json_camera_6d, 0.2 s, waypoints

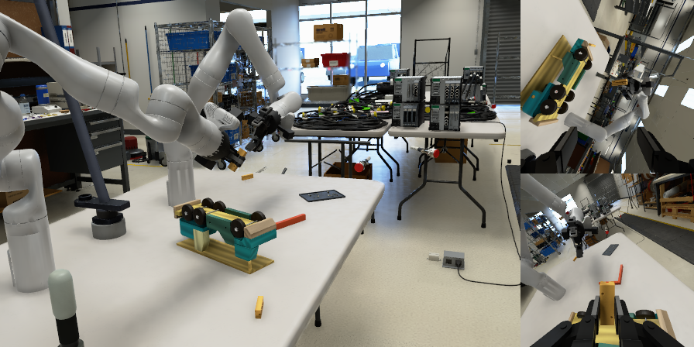R -65 -41 1137, 35 23 91, 75 50 -42, 18. L -21 -113 1378, -37 43 -82, 24 -81 -53, 77. Camera 509, -4 -97 -24
{"right": {"position": [-0.065, -0.041, 1.137], "rotation": [0.553, -0.833, -0.008, 0.755, 0.505, -0.419], "gripper": 0.018}, "left": {"position": [-0.021, -0.113, 1.378], "rotation": [0.896, 0.397, -0.200, 0.242, -0.813, -0.529], "gripper": 0.077}}

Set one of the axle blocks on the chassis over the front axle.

{"right": {"position": [-0.059, -0.028, 1.138], "rotation": [0.585, -0.801, 0.126, 0.740, 0.465, -0.486], "gripper": 0.000}, "left": {"position": [-0.022, -0.115, 1.434], "rotation": [0.922, 0.320, -0.218, 0.127, -0.781, -0.612], "gripper": 0.077}}
